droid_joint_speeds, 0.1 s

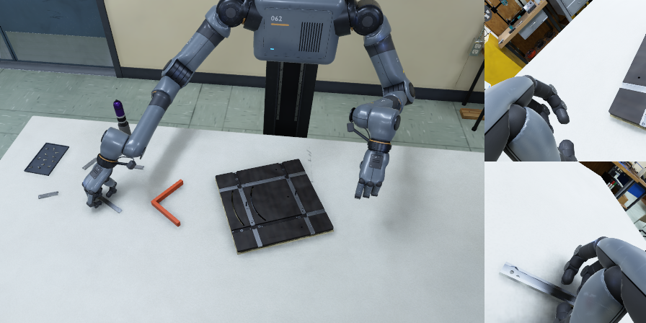R joints 17 42 -5 63 21 -52 39, 591 -591 2, 0 1 -100, 77 -63 0, 12, tips 17 27 107, 26 66 109, 6 44 75, -13 40 67. L joints 12 35 -17 117 25 -79 24, 568 231 141, 1 0 -100, -99 15 -1, 10, tips 17 -28 108, 26 -65 109, 6 -44 75, -13 -40 67. Torso joints 655. Base. Camera 1376 -25 1087, -68 -9 -73, -12 99 0

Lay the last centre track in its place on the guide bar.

[0.02, -0.03, -0.02, -0.10, -0.01, 0.08, -0.01, 0.88, 0.000, 0.000, 0.000, 0.000, 0.000, 0.000, 0.000, 0.000, 0.000, 0.000, 0.000, 0.000, 0.00, 0.00, 0.00, 0.00, 0.00, 0.00, 0.00, 0.90, 0.000, 0.000, 0.000, 0.000, 0.000, 0.000, 0.000, 0.000, 0.000, 0.000, 0.000, 0.000, 0.000, 0.000, 0.000, 0.00]
